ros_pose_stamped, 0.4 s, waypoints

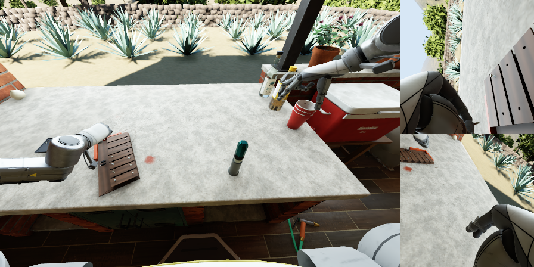R 539 -378 281, 0 0 -100, 64 77 0, 104, tips 9 -10 133, 26 112 135, 7 112 136, -11 43 71. L 582 444 82, 47 56 -68, -83 54 -14, 0, tips 19 -45 122, 19 -57 124, 7 -47 75, -11 -44 67. Base. Camera 134 -3 550, 69 -3 -72, -4 -100 0
right_pose: {position: {x: 0.5388, y: -0.3780, z: 0.2812}, orientation: {x: -0.342, y: -0.940, z: 0.001, w: 0.001}}
right_gripper: {position: 0.1037}
right_thumb: {thumb_x: 0.0088, thumb_y: -0.0098, thumb_z: 0.1331}
right_index: {index_x: 0.0258, index_y: 0.1123, index_z: 0.1349}
right_middle: {middle_x: 0.0071, middle_y: 0.1122, middle_z: 0.1357}
right_ring: {ring_x: -0.0111, ring_y: 0.0434, ring_z: 0.0711}
left_pose: {position: {x: 0.5816, y: 0.4437, z: 0.0815}, orientation: {x: -0.462, y: 0.792, z: 0.133, w: 0.376}}
left_gripper: {position: 0.0000}
left_thumb: {thumb_x: 0.0188, thumb_y: -0.0453, thumb_z: 0.1221}
left_index: {index_x: 0.0194, index_y: -0.0565, index_z: 0.1242}
left_middle: {middle_x: 0.0068, middle_y: -0.0474, middle_z: 0.0754}
left_ring: {ring_x: -0.0109, ring_y: -0.0438, ring_z: 0.0675}
base: {forward: 0.0000, left: 0.0000, turn_left: 0.000}

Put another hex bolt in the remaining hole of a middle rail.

right_pose: {position: {x: 0.5389, y: -0.3780, z: 0.2810}, orientation: {x: -0.342, y: -0.940, z: 0.001, w: 0.001}}
right_gripper: {position: 0.1032}
right_thumb: {thumb_x: 0.0092, thumb_y: -0.0098, thumb_z: 0.1337}
right_index: {index_x: 0.0260, index_y: 0.1124, index_z: 0.1346}
right_middle: {middle_x: 0.0071, middle_y: 0.1124, middle_z: 0.1356}
right_ring: {ring_x: -0.0111, ring_y: 0.0431, ring_z: 0.0703}
left_pose: {position: {x: 0.5643, y: 0.3931, z: 0.0764}, orientation: {x: -0.328, y: 0.830, z: 0.123, w: 0.434}}
left_thumb: {thumb_x: 0.0188, thumb_y: -0.0471, thumb_z: 0.1213}
left_index: {index_x: 0.0196, index_y: -0.0545, index_z: 0.1232}
left_middle: {middle_x: 0.0067, middle_y: -0.0476, middle_z: 0.0750}
left_ring: {ring_x: -0.0109, ring_y: -0.0437, ring_z: 0.0676}
